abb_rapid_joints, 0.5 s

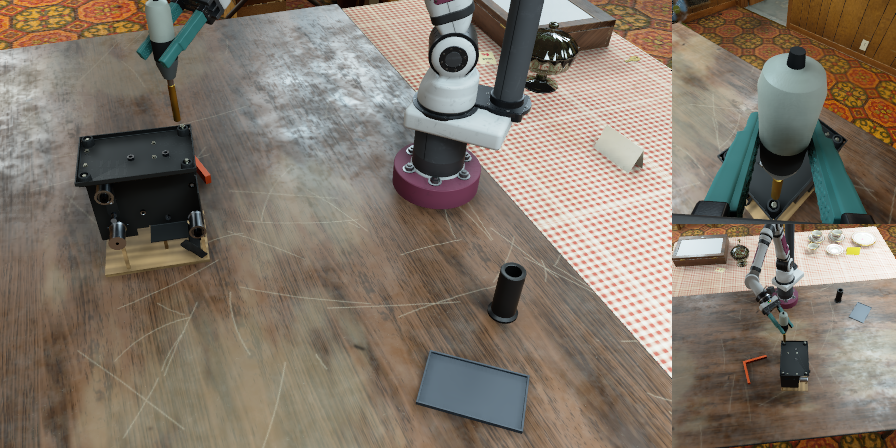R joints 72 13 109 60 63 53, 321 -369 342, 87 -15 -46, -17 -99 0, 36. Camera 1024 250 795, -68 -31 -66, -42 91 1
MoveAbsJ [72.0,12.8,108.9,60.3,62.6,52.6], vmax, fine, tool0;
g_MoveTo 36.3;

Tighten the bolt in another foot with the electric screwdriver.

MoveAbsJ [73.0,12.6,110.7,60.9,63.0,50.2], vmax, fine, tool0;
g_MoveTo 0.0;
